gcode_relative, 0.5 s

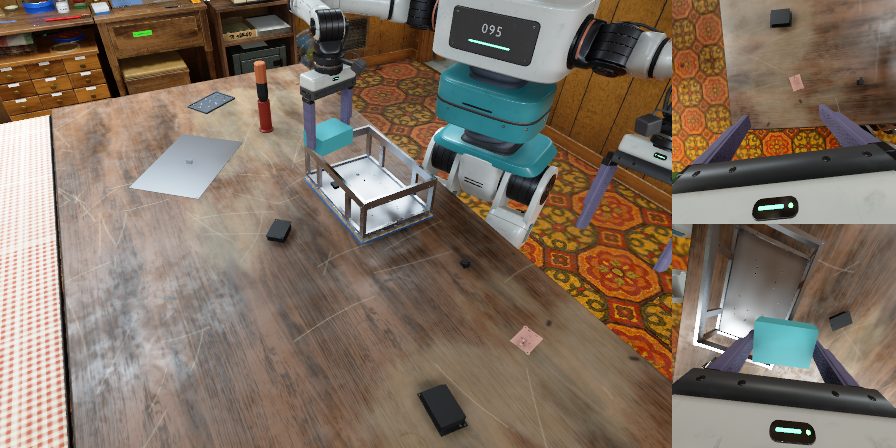R 441 -233 957, 1 -1 -100, 99 -13 1, 97. L 446 419 998, 31 0 -95, -33 -94 -10, 128. Base. Camera 1191 421 1522, -58 -49 -65, -64 76 0

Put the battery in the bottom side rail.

T1 G91 G1 X-64.6 Y53.4 Z-46.4 A0.2 B0.3 C-10.7 S87.4
